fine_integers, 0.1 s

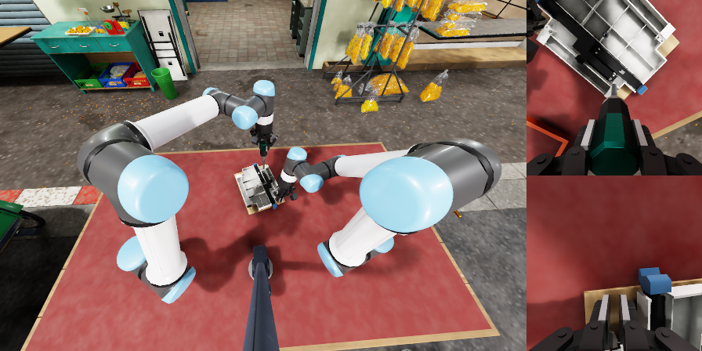R 317 -121 34, -22 20 -95, -28 92 26, 9. L 508 -45 228, -3 1 -100, 50 87 -1, 33. Camera -89 -4 852, 56 -4 -83, -6 -100 0
31689,-12051,3425,4628,-28913,-3472,906,50785,-4508,22779,-8043,-30072,7,3304

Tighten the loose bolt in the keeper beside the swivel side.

31564,-11985,2769,4640,-28845,-3534,977,50763,-4502,22316,-8051,-30093,28,26
